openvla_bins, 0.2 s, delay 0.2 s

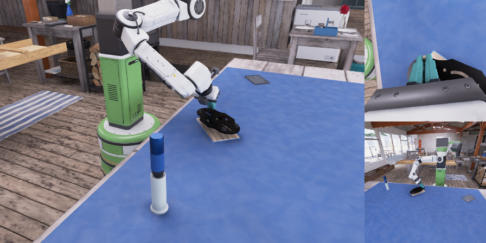R 125 -72 1210, 31 43 85, 87 23 -43, 8. Base. Camera 557, 0 -89 -46

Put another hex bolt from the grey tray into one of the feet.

127 131 128 137 130 124 0 128 128 128
